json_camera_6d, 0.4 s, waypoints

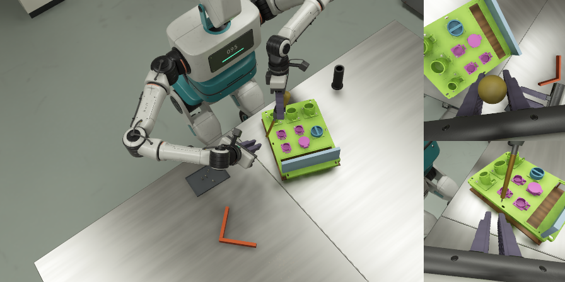R 159 14 1793, 52 -17 84, 75 55 -36, 14. L 243 -101 1720, 13 78 61, -22 62 -75, 35. Base. Camera 1663, -14 -52 -85
{"right": {"position": [0.159, 0.014, 1.793], "rotation": [0.403, -0.818, -0.411, 0.755, 0.551, -0.356], "gripper": 0.014}, "left": {"position": [0.243, -0.101, 1.720], "rotation": [0.966, 0.043, -0.254, -0.224, 0.624, -0.749], "gripper": 0.035}, "base": [0.000, 0.000, 0.000]}

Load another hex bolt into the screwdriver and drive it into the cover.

{"right": {"position": [0.113, 0.047, 1.801], "rotation": [0.062, -0.998, 0.005, 0.906, 0.054, -0.419], "gripper": 0.014}, "left": {"position": [0.302, -0.112, 1.727], "rotation": [0.813, 0.157, -0.561, -0.499, 0.683, -0.533], "gripper": 0.024}, "base": [0.000, 0.000, 0.000]}
